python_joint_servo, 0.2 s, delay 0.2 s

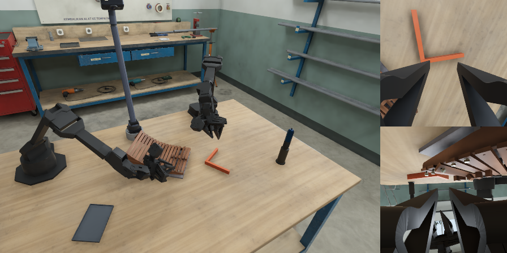R joints 42 42 80 84 52 -113, 401 48 76, -16 91 -39, -99 -17 0, 14. L joints 39 6 96 -18 78 -26, 400 272 163, 20 22 -95, 91 32 27, 34. Camera 1048 -253 751, -72 43 -54, 49 87 4
right.servo_j([0.729, 0.727, 1.395, 1.472, 0.901, -1.973])
right.gripper.move(0.014)
left.servo_j([0.682, 0.110, 1.671, -0.311, 1.357, -0.462])
left.gripper.move(0.034)

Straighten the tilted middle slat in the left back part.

left.servo_j([0.889, 0.209, 1.639, -0.332, 1.362, -0.735])
left.gripper.move(0.030)
